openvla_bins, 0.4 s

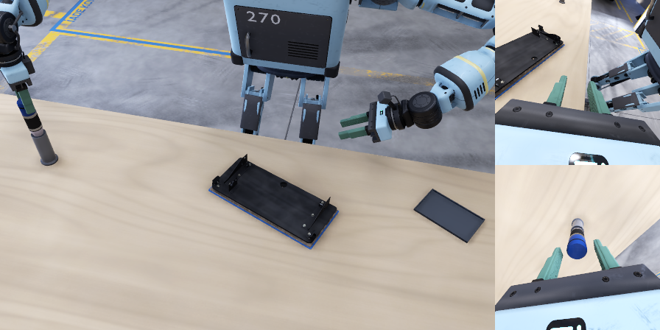R -562 -161 1186, -2 70 71, -59 -58 56, 60. L 261 -97 1260, -86 18 48, 22 -70 67, 40. Base. Camera 959, 1 -69 -72

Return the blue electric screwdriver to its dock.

128 102 101 128 128 128 138 128 128 128 128 128 128 92 128 128 128
